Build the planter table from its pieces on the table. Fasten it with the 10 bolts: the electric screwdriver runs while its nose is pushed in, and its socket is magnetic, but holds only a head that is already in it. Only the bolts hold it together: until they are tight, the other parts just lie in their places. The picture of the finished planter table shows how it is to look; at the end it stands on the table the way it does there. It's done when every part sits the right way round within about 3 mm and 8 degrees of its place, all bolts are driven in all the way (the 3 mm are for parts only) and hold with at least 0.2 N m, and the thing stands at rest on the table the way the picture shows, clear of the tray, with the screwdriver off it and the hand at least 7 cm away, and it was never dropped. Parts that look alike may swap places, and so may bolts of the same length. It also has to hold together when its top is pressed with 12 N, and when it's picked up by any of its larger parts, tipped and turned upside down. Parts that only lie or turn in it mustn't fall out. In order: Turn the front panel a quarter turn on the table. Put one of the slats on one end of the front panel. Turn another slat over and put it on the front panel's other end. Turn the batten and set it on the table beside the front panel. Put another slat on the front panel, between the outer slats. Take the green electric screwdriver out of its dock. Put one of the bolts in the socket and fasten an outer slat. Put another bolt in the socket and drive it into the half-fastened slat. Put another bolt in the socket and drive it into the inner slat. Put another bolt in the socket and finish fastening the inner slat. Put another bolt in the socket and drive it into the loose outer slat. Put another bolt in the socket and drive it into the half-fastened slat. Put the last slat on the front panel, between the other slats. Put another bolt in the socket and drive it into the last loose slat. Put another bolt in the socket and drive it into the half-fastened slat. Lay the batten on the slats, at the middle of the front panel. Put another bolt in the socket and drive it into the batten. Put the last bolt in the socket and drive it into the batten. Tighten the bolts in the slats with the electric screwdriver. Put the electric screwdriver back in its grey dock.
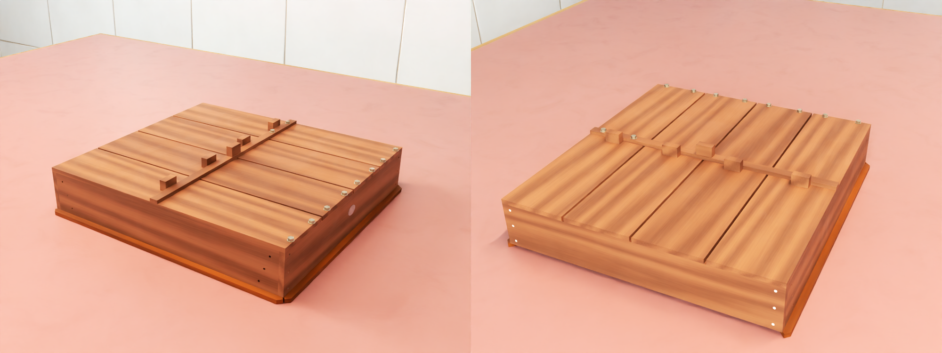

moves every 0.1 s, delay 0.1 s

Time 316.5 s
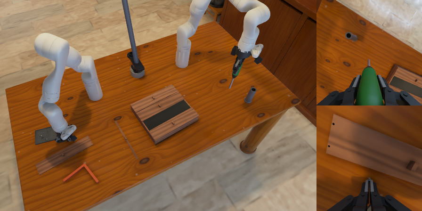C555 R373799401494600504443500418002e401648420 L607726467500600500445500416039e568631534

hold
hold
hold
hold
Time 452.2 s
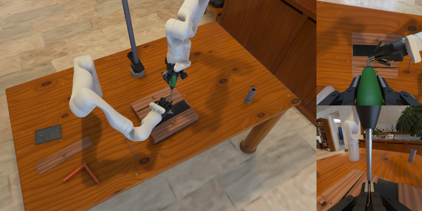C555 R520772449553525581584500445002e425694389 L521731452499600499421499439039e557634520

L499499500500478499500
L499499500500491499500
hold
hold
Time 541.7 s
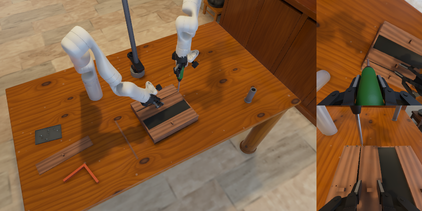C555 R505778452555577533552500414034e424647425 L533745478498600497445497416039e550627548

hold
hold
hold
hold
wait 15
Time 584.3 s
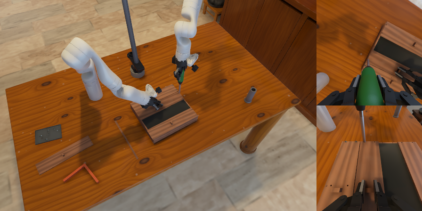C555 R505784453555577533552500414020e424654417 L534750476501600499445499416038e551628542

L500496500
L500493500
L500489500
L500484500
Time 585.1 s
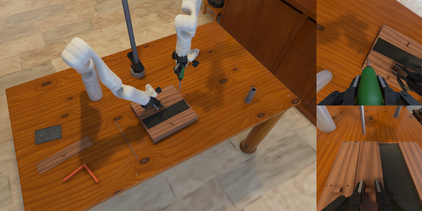C555 R505784453555577533551500414027e424653417 L534739475501600499445499416038e550627546

R501486500 L475480466
R501481500500500500497 L472485463499500501500
R497480499501502501500 L474489466499500501500
R492483497503506503500 L480492473499500502500
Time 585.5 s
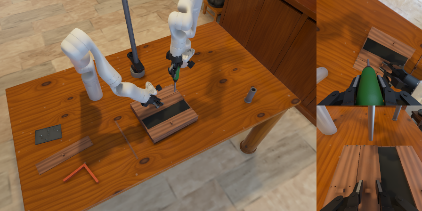C555 R505778453555577533551500414029e423647425 L524730462500600499445499416038e550629535

R485488497507511506500 L488495483
R479493496510516509500 L495497492
R476497494511519510500 L498498497
R476500493511520511500
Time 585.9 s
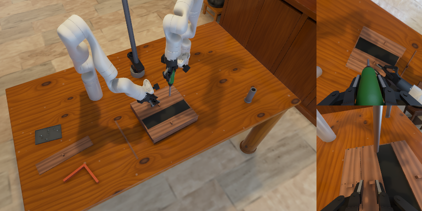C555 R499772451554578532536512408026e420640435 L518728454498600498445497416038e549631527

R475502492511521511500
R478502490511521510503 L500499500
R481502489511520510500
R485502487510519510497
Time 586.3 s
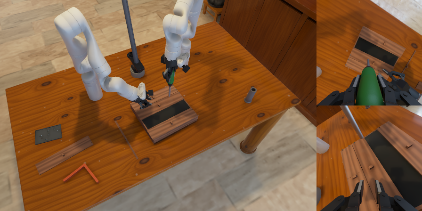C555 R488772448551581529503532405026e417637441 L518728454498600498445497416038e549631527

R489501487509519509500
R490501486509519509500
R490502487509519509500
R490503485509519508500
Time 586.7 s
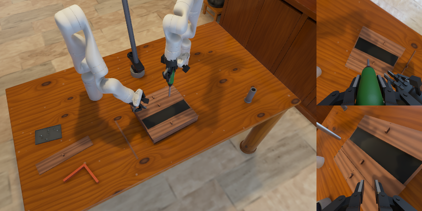C555 R483773442548583527471544415023e418636444 L518728454498600498445497416038e549631527

R489502485509519508500
R488502484509520509500
R488501483508521508500
R487501481508521508503
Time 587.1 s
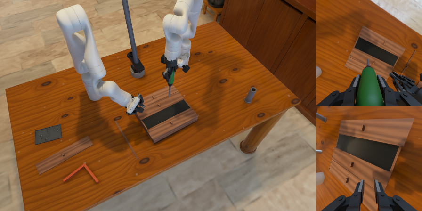C555 R478773436545586525443549435023e419635445 L518728454498600498445497416038e549631527

R486501480509521509500
R485502480509522509497
R483502478508523508500
R480502476508524508500
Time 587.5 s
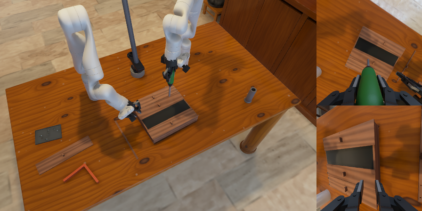C555 R472774427542588521420547464026e420636446 L518728454498600498445497416038e549631527

R477502474509525509500e507503497
R474502475509526509500
R470502474509527508500
R467503474509528508500
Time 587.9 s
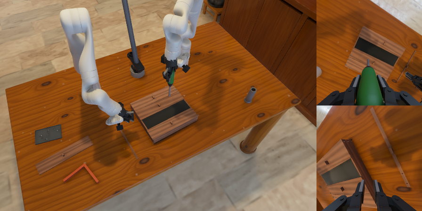C555 R462774417539590518408539504020e422636444 L518728454498600498445497416038e549631527

R464503474509529509500
R461502475508529509497
R457502476508529508500
R455501477508529507500
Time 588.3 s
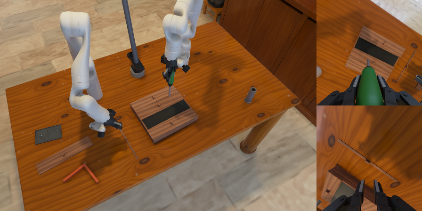C555 R446775406534593514415524547020e422638441 L518728454498600498445497416038e549631527

R453502479507529507500
R452503482507528507500
R451502484507528507500
R450501487506529506500e498507486
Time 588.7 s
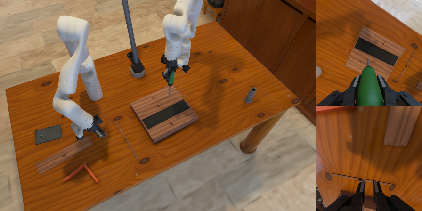C555 R426776397530595510443510581017e420640435 L518728454498600498445497416038e549631527

R449501492506529506503
R447502496506530506497
R448503498506530506500
R448503499505531505492
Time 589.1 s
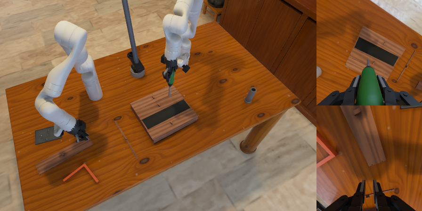C555 R403776393526596507484498599021e417643429 L518728454498600498445497416038e549631527

R448503502505532505500
R447502506505534505500
R450501509505535505500
R452501512504535505500
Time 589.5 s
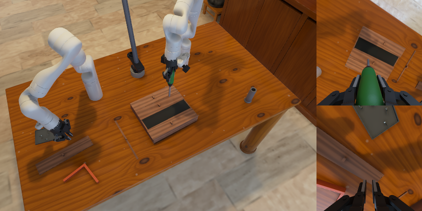C555 R380777394521598503533490594013e412647423 L518728454498600498445497416038e549631527

R456502514503535504500
R459502514503536504503
R463502515503536503503e492511486
R466502515503536503497
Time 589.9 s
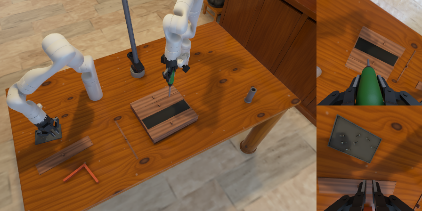C555 R361778400516599498577489563013e407650418 L518728454498600498445497416038e549631527

R470502516502536502500
R473502516501535502500
R475502516501535502500
R478503515501534501500
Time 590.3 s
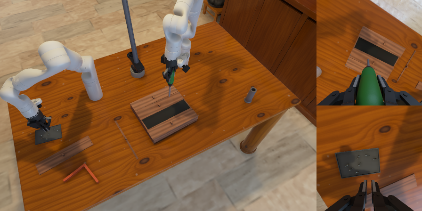C555 R347779407510599494599490513010e403654413 L518728454498600498445497416038e549631527

R481506513500530501500
R486512511500524501500
R491519506500515500500
R497524503500508500500
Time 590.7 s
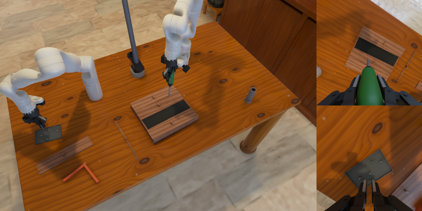C555 R339782412505599491595492468009e398658408 L518728454498600498445497416038e549631527

R500524502
R501520501
R500513501
R500506499
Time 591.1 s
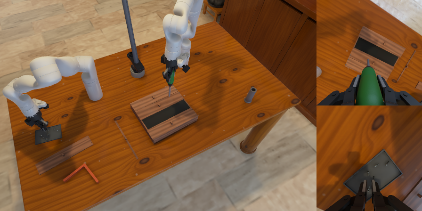C555 R338792414505599491592492462009e393664403 L518728454498600498445497416038e549631527

hold
hold
hold
hold
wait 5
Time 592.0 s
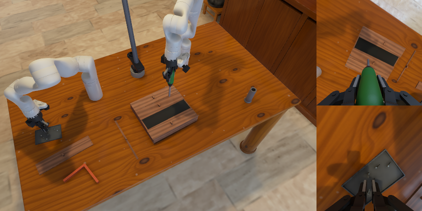C555 R338793413505599490592492462009e393665402 L518728454498600498445497416038e549631527

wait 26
R500501500499500501500
R500503500497499503500
R500505500496499505500
R501507500494499507500e499491508
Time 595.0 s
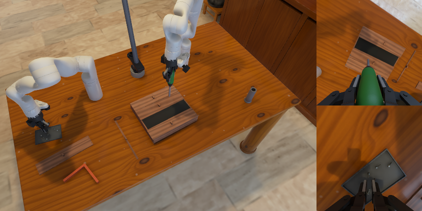C555 R338794413502599488593493463009e393664403 L518728454498600498445497416038e549631527

R501507500493498508500e495486513
R501506502496499506500
R501505502498500503500
R501505500
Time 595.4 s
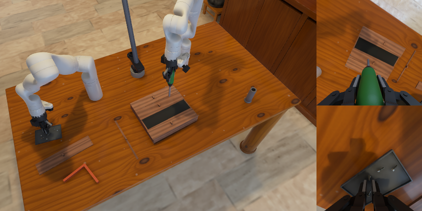C555 R338797413493598481594499465009e391661406 L518728454498600498445497416038e549631527

R500503501
hold
hold
R500501500500500500490
hold
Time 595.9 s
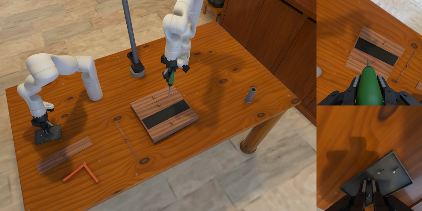C555 R338798414493598480594500465009e391662405 L518728454498600498445497416038e549631527

hold
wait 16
R500500500
R500498500
R499496502
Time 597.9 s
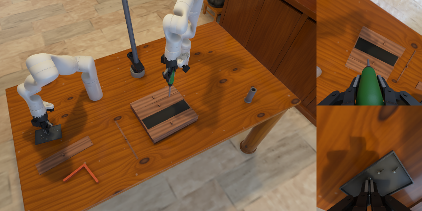C555 R338798414493598480594500465002e391662405 L518728454498600498445497416038e549631527

R498498503
R498501504
R499503502
R500503501500500500514
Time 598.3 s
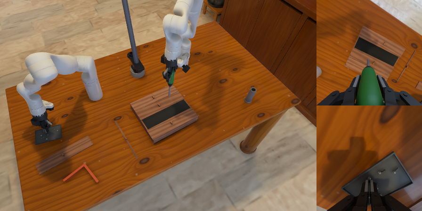C555 R338798415493598480594500465002e390661406 L518728454498600498445497416038e549631527

hold
R500501500502500500500
R500501499505500498500e510506493
R498501498508500497487e515514487
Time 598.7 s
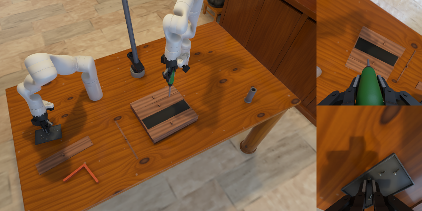C555 R338798415493598481594500465021e390661405 L518728454498600498445497416038e549631527

R499501498509500497500
R499502499507500498500e508508493
R500502500504499499500
hold
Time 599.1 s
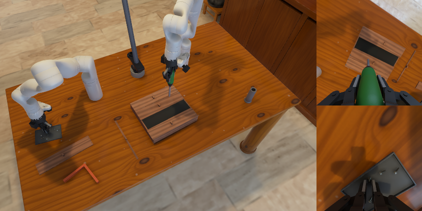C555 R337798414497600492594500465006e395666401 L518728454498600498445497416038e549631527

R500501500
hold
R500501500500501500495
hold
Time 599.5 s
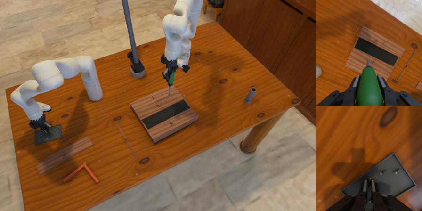C555 R337799414497600494594500465007e395666401 L518728454498600498445497416038e549631527

hold
hold
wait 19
R500500500
R500498500
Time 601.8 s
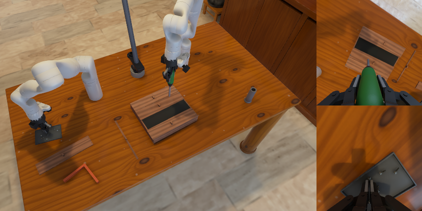C555 R338799414497600494593500465002e395667401 L518728454498600498445497416038e549631527

R500491499
R500482499500499500500
R502476498500496500500
R506476495502491499500
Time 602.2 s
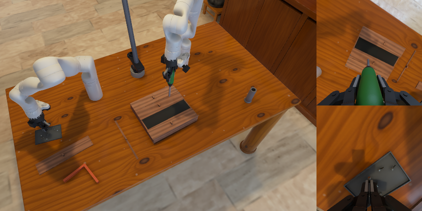C555 R338793414497600494594501466002e397664403 L518728454498600498445497416038e549631527

R511480491504484499500
R516488489506475498500
R521494486506468496500
R524496485506465495500
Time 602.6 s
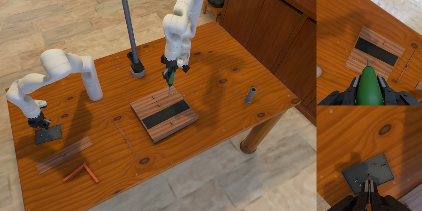C555 R343786410501600499600499495002e404658408 L518728454498600498445497416038e549631527

R526496485506465494500
R528498484505465493500
R530498484504464492500
R532498485504465492500
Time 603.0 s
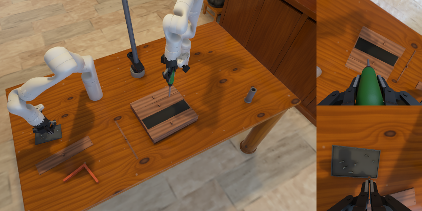C555 R355785403508599509588489546002e409657410 L518728454498600498445497416038e549631527

R535497486503465491500
R538497487503465489500
R541497488502466488500
R545497489501466488500
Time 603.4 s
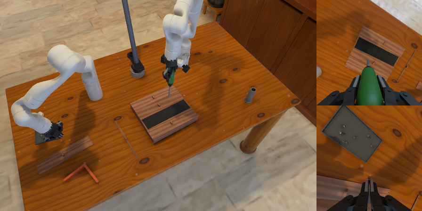C555 R370783397514597520550476583002e412656411 L518728454498600498445497416038e549631527

R547497491500467487500
R548497493500467486500
R549497496500468485500
R550497498500468484500e507501500
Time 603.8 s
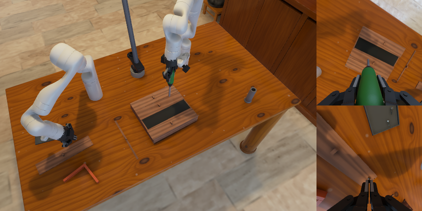C555 R391782394520593529498471596002e414655413 L518728454498600498445497416038e549631527

R551497502499468483500
R552498505498469482500
R551498507497470482500
R550497510497471481500
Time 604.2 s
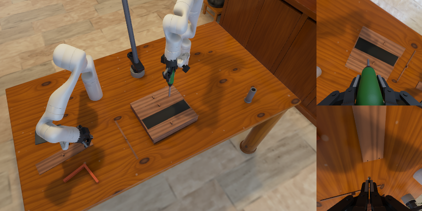C555 R413781395527588539447480582002e417655413 L518728454498600498445497416038e549631527

R549497513497471480500
R546497517496472480500
R544497520496473479500
R541497520495474479500
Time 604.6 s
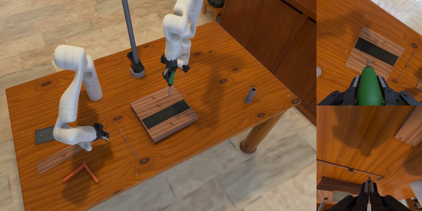C555 R434780401532582548414504551002e418655413 L518728454498600498445497416038e549631527

R538498519495475479500
R535498520495476479500
R531497520495477479500
R528497519495478479500
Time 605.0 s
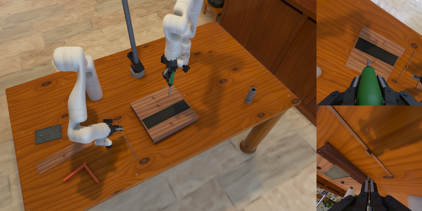C555 R451778410537575555408536514002e417656412 L518728454498600498445497416038e549631527

R525497520495480479500
R523497520495481478500
R522497520494481478500e496505494
R520497519494481479500
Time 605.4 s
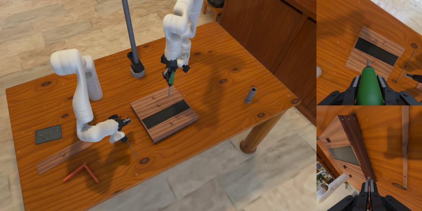C555 R462777418541567561424563482002e414658410 L518728454498600498445497416038e549631527

R518497519494482479500
R515498518494484478500
R514498517493484478500
R514498516493484478500
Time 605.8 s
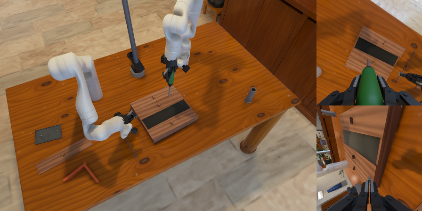C555 R469776426545560567456579458002e412661407 L518728454498600498445497416038e549631527

R516497515493485477500
R519497512493485476500
R523497511493485475500
R525498509492485475500
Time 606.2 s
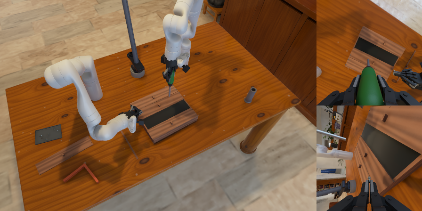C555 R477775432547551572497582443002e408666402 L518728454498600498445497416038e549631527

R527498507491486474500
R530497505491487472500
R531497505491487472500
R531498505491488471500
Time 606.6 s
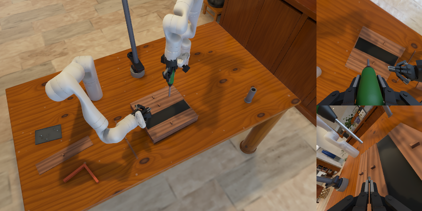C555 R489775435550542576541566437002e407676394 L518728454498600498445497416038e549631527

R532497505490488471500
R532497505490489471500
R532496506490490471500
R531498508491491472500
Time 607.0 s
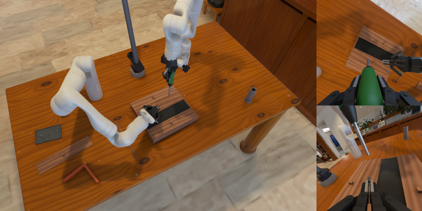C555 R503773437551532580574531440002e408690387 L518728454498600498445497416038e549631527

R530498511492494478500
R525498517495496485500
R520498520497499492500e513507500
R515500520499500497500
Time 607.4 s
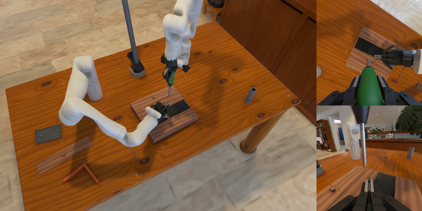C555 R515773443552525582584501446002e413702383 L518728454498600498445497416038e549631527

R510500516
R505500510
R502500504
hold
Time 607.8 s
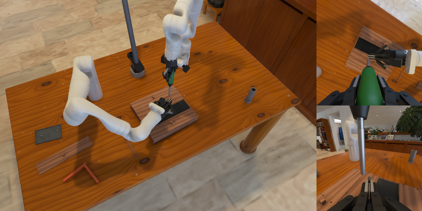C555 R519773449553524581584500446002e417703384 L518728454498600498445497416038e549631527

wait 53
L501500499
L503501498
L505502496
L506501496
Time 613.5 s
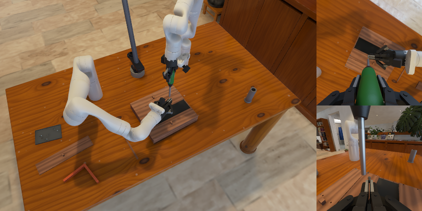C555 R519773449553524581584500445002e417703384 L518728454498600498445497416038e549631527

L505501496
L504500497499500500500
L502501499
L500502500
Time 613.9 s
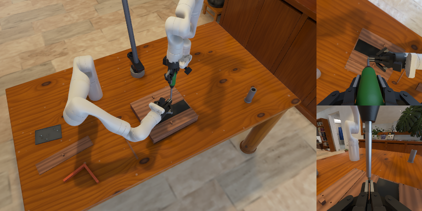C555 R519773449553524581584500445002e417703384 L520729452498600497445497416038e550632526

L499502500
L499502500500503500500e505501497
L500501501500514500500e513502495
R500499501 L501501501500526500500e520504491
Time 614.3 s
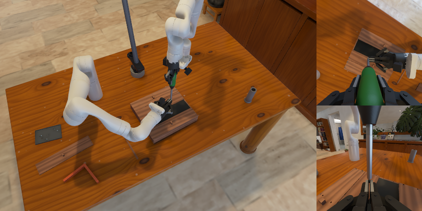C555 R519773449553524581584500445002e417703384 L520730452498600497444496417038e551632525

L501500501501532500500e525506489
L501500500501534500500e528509485
L500501500500535500500e532512482
L500501500500536500500e535516479
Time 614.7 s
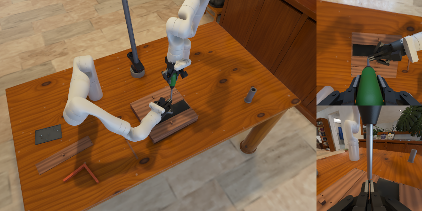C555 R519773449553525581584500445002e417702384 L521730452497600498414497450038e561634521

L500501500501537500500e537520474
L501501500501537501500e539526469
L501501500501534501500e535529468
L501501500501520500500
